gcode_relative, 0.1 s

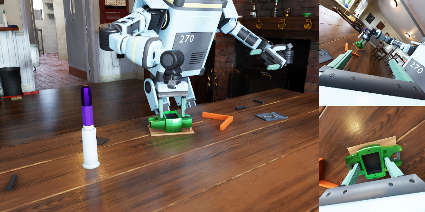R 482 -436 65, 0 0 -100, -44 -90 0, 72. L 451 124 226, 0 -100 0, -86 0 50, 110. Base. Camera 1336 -1097 405, -79 55 -28, 58 82 0

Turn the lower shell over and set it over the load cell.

T1 G91 G1 X-0.1 Y0.0 Z2.6 A0.0 B0.0 C0.0 S77.1
